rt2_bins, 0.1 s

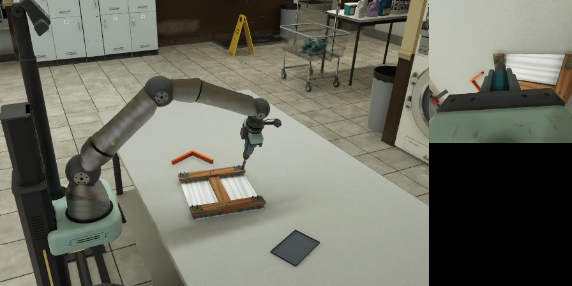R 666 -8 160, 6 40 -91, -13 -90 -41, 27. Base. Camera -22 -1293 919, 35 82 -45, 92 -39 0

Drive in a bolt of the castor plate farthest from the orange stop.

0 127 127 135 128 128 128 216 128 128 128
